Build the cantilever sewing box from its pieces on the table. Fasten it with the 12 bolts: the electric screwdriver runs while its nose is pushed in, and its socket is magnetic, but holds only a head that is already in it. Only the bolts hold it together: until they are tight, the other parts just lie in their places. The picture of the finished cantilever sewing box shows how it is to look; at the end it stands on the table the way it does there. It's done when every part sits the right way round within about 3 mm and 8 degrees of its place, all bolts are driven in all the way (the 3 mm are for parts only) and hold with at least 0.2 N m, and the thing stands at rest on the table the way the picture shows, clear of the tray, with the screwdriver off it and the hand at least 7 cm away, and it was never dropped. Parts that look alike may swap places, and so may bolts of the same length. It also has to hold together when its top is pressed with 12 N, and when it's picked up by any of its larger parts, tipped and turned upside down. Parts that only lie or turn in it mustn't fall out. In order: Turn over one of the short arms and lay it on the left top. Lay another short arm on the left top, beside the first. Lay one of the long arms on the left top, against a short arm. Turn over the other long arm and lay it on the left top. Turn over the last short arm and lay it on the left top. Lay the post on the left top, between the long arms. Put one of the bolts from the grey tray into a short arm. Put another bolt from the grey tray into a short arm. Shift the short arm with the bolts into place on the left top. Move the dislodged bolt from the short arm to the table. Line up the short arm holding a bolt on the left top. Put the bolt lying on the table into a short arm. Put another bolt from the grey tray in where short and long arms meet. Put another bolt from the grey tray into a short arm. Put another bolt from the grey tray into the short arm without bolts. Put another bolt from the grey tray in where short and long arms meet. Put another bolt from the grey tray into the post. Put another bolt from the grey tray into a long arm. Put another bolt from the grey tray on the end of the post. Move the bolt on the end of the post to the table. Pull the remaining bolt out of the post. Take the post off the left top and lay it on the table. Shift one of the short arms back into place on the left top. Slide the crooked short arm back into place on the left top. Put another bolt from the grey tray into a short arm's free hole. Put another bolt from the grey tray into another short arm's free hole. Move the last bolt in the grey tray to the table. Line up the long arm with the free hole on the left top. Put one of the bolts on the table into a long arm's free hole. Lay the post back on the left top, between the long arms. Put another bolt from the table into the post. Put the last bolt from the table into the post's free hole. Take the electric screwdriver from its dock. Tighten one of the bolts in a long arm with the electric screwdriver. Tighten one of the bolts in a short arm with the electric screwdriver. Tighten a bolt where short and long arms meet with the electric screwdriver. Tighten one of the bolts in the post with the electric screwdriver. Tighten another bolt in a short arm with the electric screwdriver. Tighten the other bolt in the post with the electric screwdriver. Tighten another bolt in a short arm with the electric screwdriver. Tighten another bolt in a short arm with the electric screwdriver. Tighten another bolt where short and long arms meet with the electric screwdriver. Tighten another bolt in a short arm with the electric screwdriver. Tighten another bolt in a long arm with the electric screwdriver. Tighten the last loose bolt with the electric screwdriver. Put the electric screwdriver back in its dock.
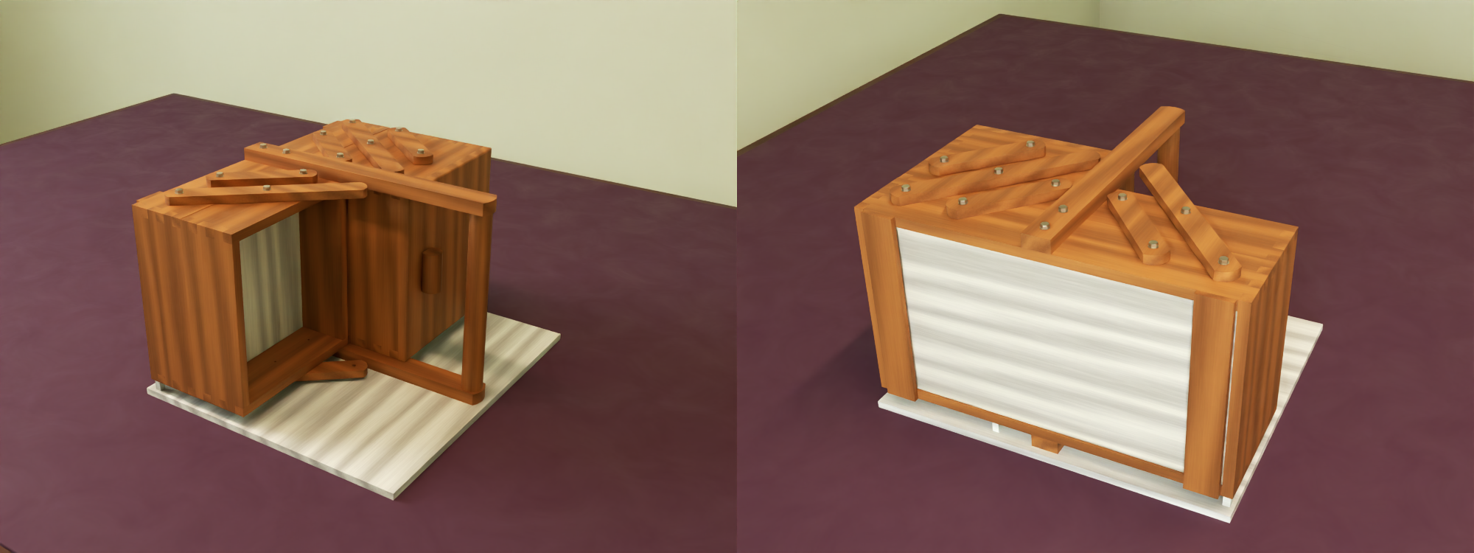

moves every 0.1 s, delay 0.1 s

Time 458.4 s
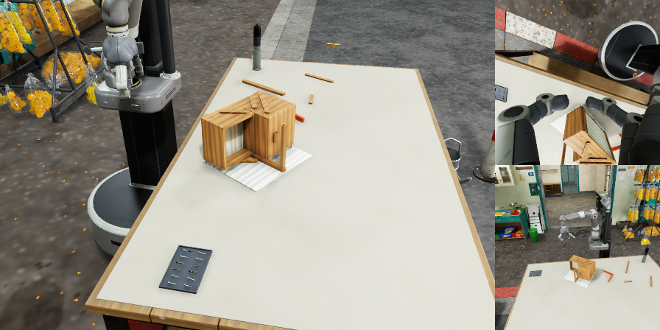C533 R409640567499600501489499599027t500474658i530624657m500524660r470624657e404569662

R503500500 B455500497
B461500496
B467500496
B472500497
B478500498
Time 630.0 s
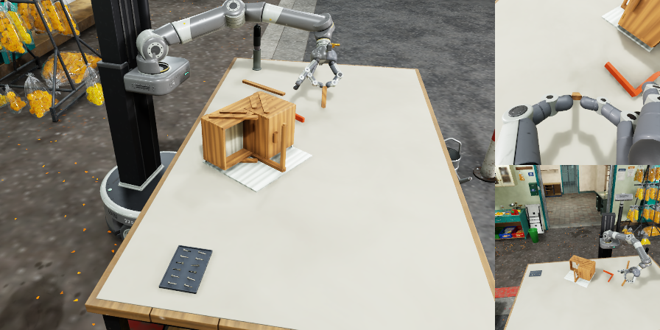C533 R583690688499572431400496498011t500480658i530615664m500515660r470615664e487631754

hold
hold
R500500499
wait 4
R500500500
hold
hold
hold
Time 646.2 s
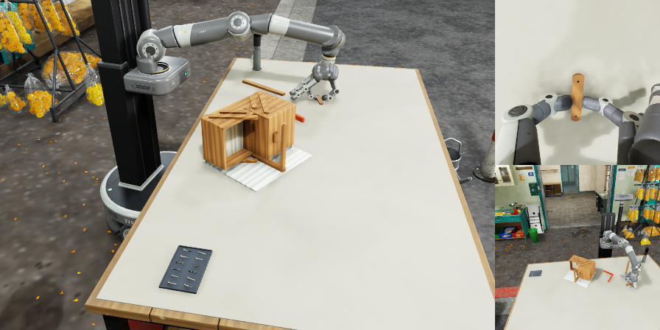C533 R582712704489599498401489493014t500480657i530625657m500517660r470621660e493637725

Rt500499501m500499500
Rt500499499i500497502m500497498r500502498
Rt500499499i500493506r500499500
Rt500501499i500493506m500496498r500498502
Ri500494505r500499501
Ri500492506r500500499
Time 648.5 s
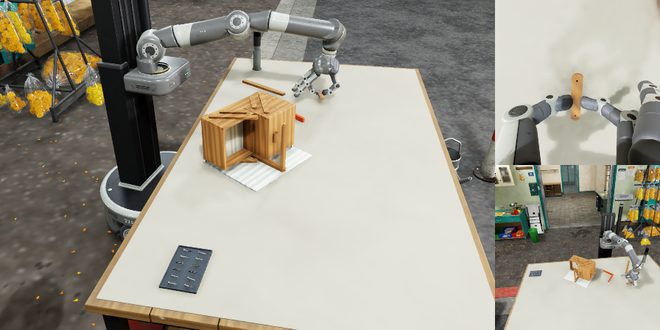C533 R582706704489599499401489493011t500480658i530611668m500514660r470611668e493635723

hold
hold
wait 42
R499499500
hold
R499497498
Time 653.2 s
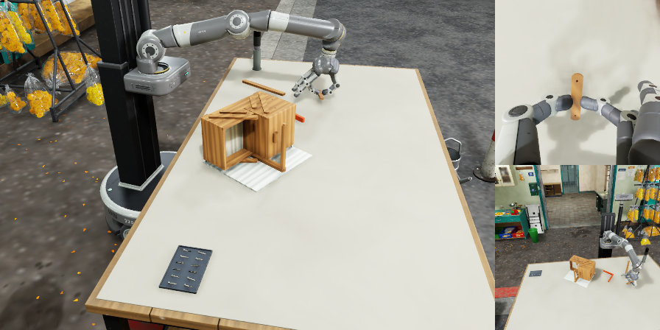C533 R582705704489599498401488493011t500480658i530611668m500514660r470611668e493635723

R498495495
R494491489
R490486482
R486480475
R484476469
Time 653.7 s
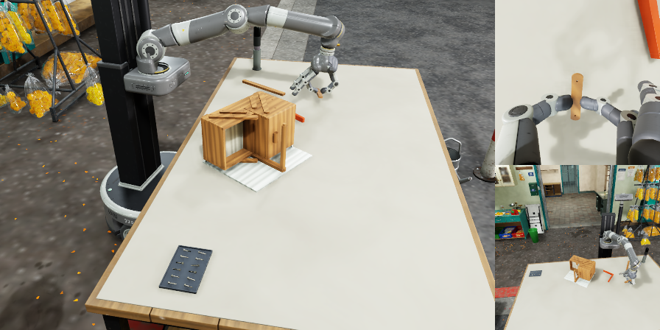C533 R578700698489599499401489493011t500480658i530611668m500514660r470611668e491629723

R481473467500499499500
R479473467
R479472467
R480473464499500500500
R480473463
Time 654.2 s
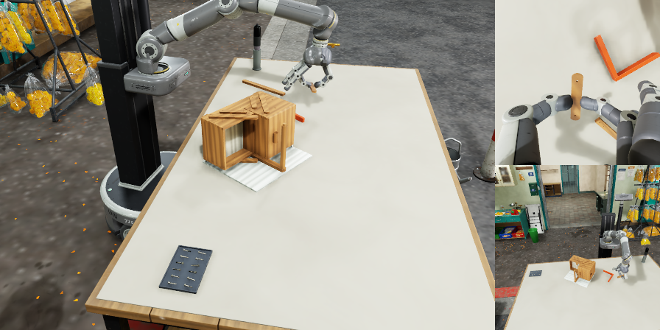C533 R568686679490600499401490492011t500480658i530611668m500514660r470611668e484613719

R480472465
R480473464500500500500
R480473464
R479474463500499500500
R479475463
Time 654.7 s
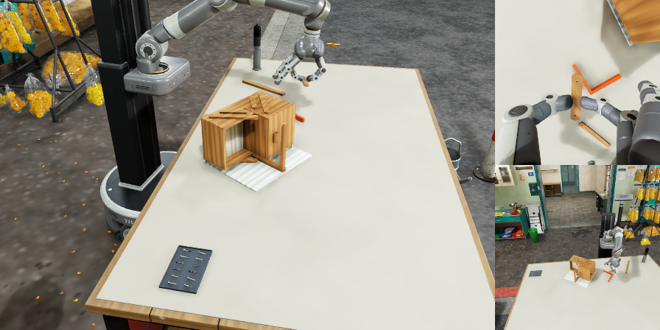C533 R556670659491600498401491492011t500480658i530611668m500514660r470611668e478604711

R479476463500500499500
R478479462
R477483461
R477488459499499500500
R477492458
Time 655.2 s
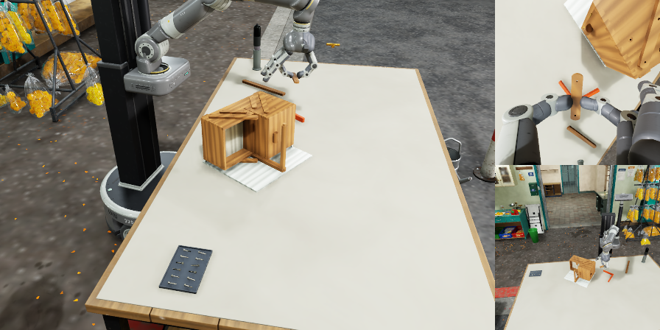C533 R544659638493600498401492491011t500480658i530611668m500514660r470611668e472599701

R476493458
R476495457500500499500
R477494458
R478493461
R481494466
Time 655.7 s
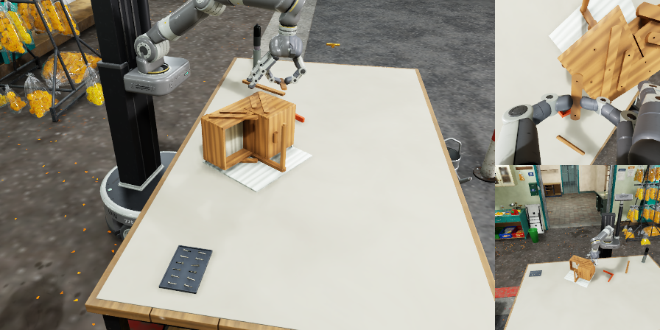C533 R530655614494600498401494491011t500480658i530611668m500514660r470611668e467601687

R485496474500499499500
R490497483
R494498491
R498499496
R499499499
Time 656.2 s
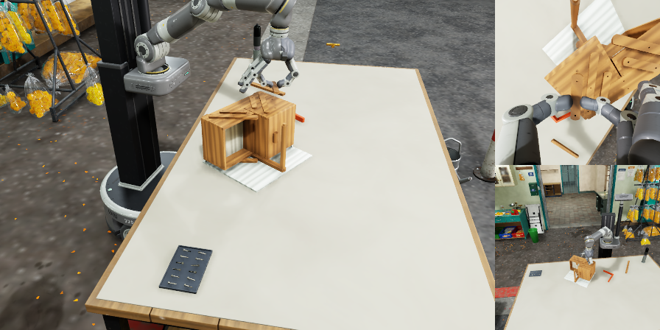C533 R524653603495600498401495490011t500480658i530611668m500514660r470611668e464604678

hold
hold
hold
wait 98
R500506500
R500513499
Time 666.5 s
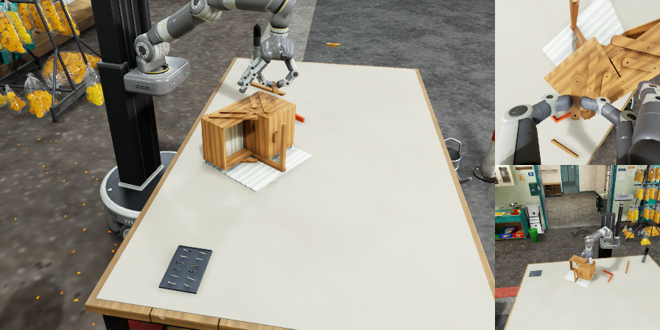C533 R524653603495600498401494490011t500480658i530611668m500514660r470611668e464604678

R500517499
R500517500
R500514500
R500513500
R499511499
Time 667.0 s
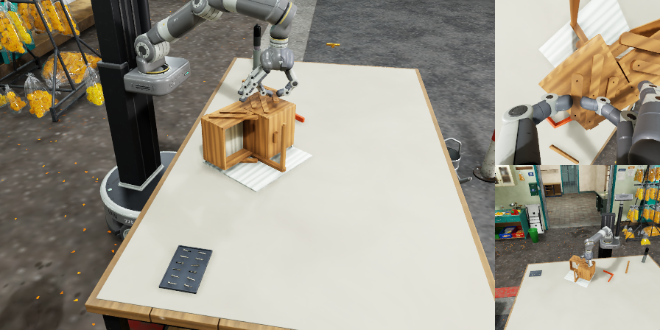C533 R524662603495600498401494490011t500480658i530611668m500514660r470611668e465603680

R500509500
R500505500
hold
hold
hold
hold
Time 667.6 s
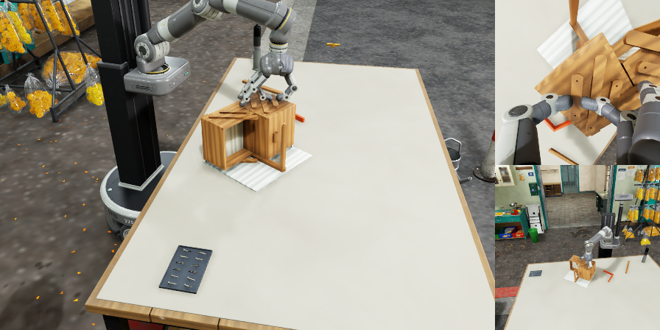C533 R524665603495600498401494490011t500480658i530611668m500514660r470611668e466603681

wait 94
R500500501
R500501501
R500501501
hold
R500500500
hold
hold
hold
hold
hold
hold
hold
hold
hold
hold
hold
hold
R500501500
R500503500
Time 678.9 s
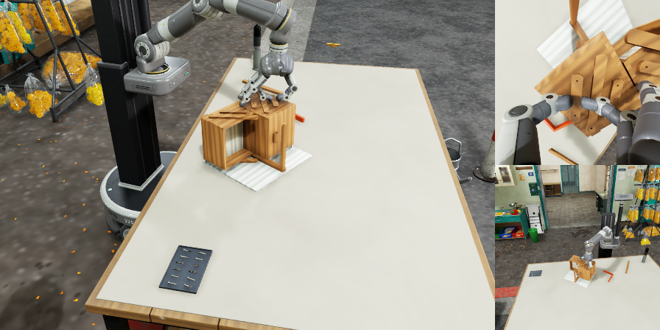C533 R524666603495600498401494490011t500480658i530611668m500514660r470611668e466603681

R500504500
hold
hold
R500500500
hold
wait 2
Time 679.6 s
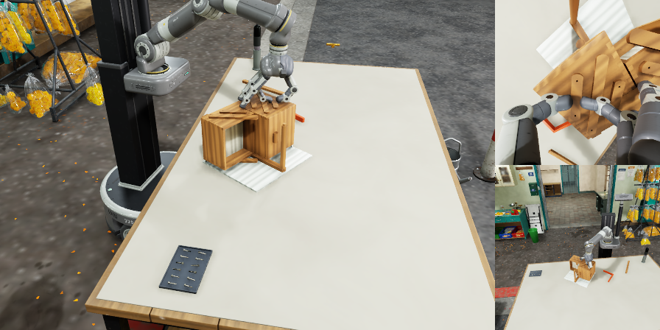C533 R524667603495600498401494490011t500480658i530611668m500514660r470611668e466603681

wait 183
Rm500498499
Rt500501500m500499500
Rt500499500m500501500
Rt500497500m500503500
hold
Rt500499500i500504497m500503500r500504497
Ri500509494m500502500r500509494
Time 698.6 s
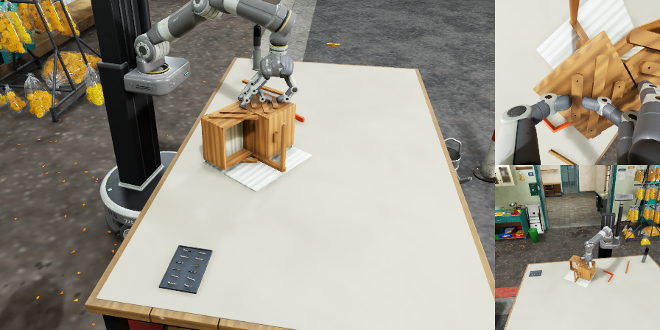C533 R524667603495600498401494490015t500478658i530611668m500517660r470611668e466603681

Ri500511492r500511492
Ri500509493m500501500r500509493
R500497500
R500494501i500503497r500502498
R500491502500499500500i500503497r500502498
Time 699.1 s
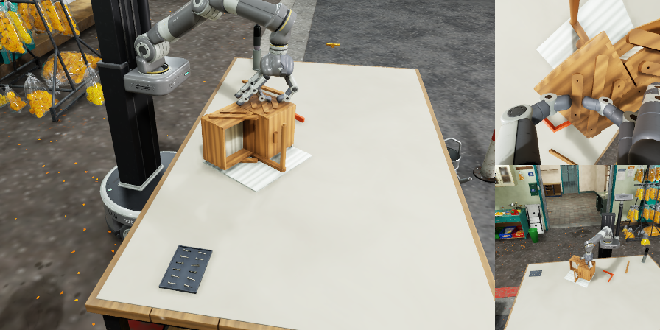C533 R524666603495600498401494490017t500478658i530621660m500518660r470622659e466603681

R500488505500496500500t500496500i500504496m500506500
R500486512500490500500t500495500r500504496
R500486519500485499500
R499489525501479499500i500503497
R498492530501474500500r500505496
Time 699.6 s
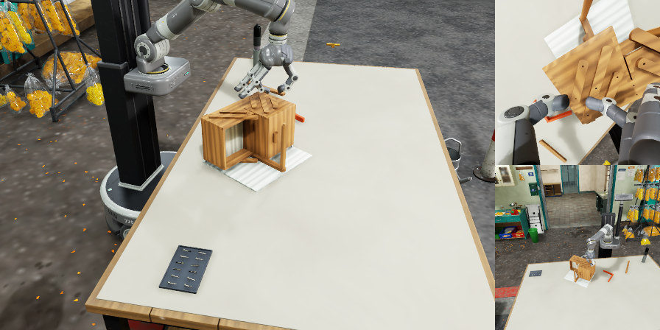C533 R524660609496600497404496471026t500474658i530621660m500524660r470621660e464597686

R498495534501472500500
R498497536501471499500i500503497r500503497
R498498536501470499500
R498498536501470500500i500503497
R499498536501470500500i500503497
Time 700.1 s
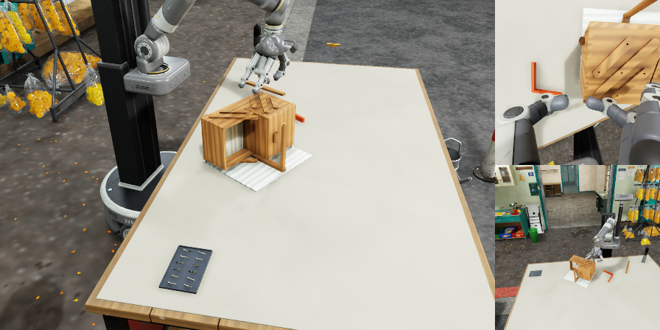C533 R524658628500600497435498424028t500473658i530619662m500524660r470625657e454583699

R500498536501470500500i500503497
R500498537501471500500i500503497
R501499538502471501500i500503497
R500501537502470501500
R498504536501470500500
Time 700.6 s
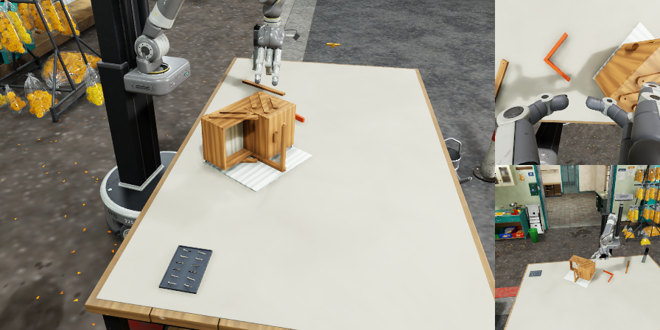C533 R524657649501600499488499401028t500473658i530616664m500524660r470625657e445575707

R498506536500471500500
R498509536500471500500i500506495
R499513535501471501500
R499516535501471501500
R499518535500470500500i500505496
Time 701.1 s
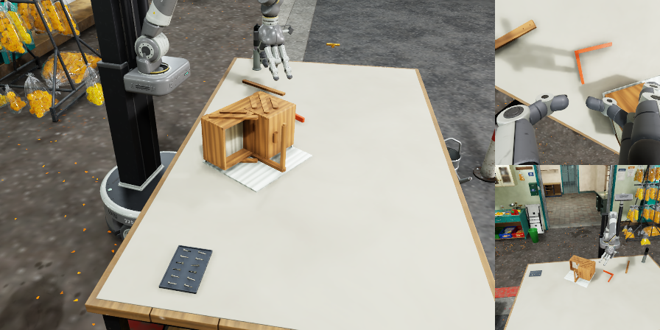C533 R524662670501600500545500411028t500473658i530618663m500524660r470625657e437570713

R499519535500470500500i500505496
R498519536500471500500i500505496
R499520536500471500500i500504496
R499519537500470500500i500503497
R499519537500470499500
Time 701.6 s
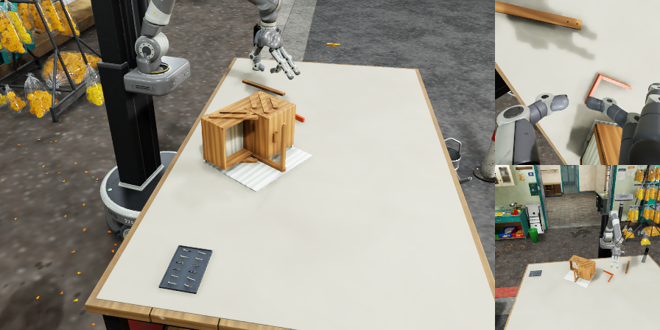C533 R523673690501600500587499451028t500473658i530623659m500524660r470625657e434568716

R498520537501471499500
R498520536501471499500
R500520535500470499500
R500520535500470499500
R499520536500471499500
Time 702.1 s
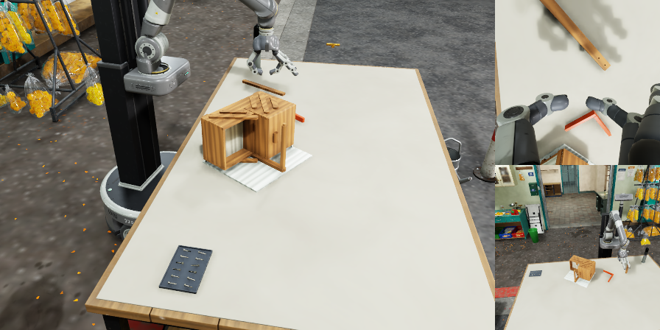C533 R523685711502600500600498508028t500473658i530624657m500524660r470625657e435568719

R499520536501471498500
R498519536501471498500
R497519534501472499500
R499516531501474499500
R500513526501478499500
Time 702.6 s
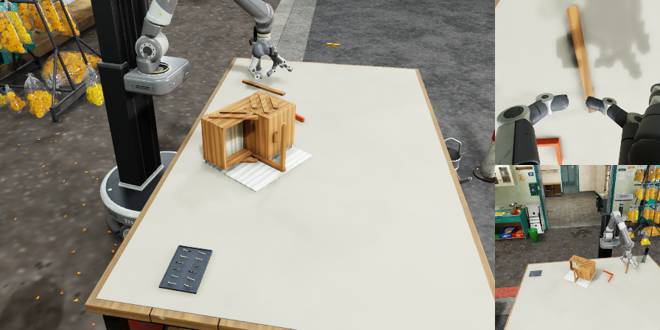C533 R522696732503600503580496560028t500473658i530624657m500524660r470625657e438570721

R500510518501485499500
R500506511501491500500
R500503505501495500500
R500501501
hold
